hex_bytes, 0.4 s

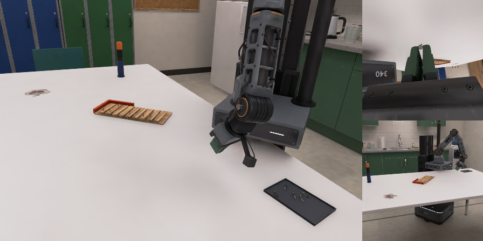R 123 397 710, -34 82 45, -80 0 -60, 6. Base. Camera 469, 1 41 91, 100 -3 0

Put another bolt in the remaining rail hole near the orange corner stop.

438888A7590A9B19ACFFE800800800
